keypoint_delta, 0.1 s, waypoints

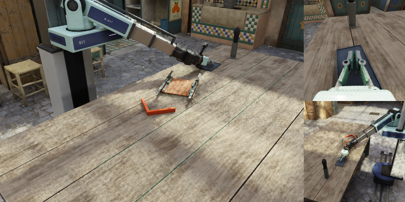R 381 579 1524, 74 34 58, 62 0 -79, 6. Base. Camera 610, 0 50 87, 100 0 0

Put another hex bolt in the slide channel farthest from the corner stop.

R492456481496500505502500498 B500500500
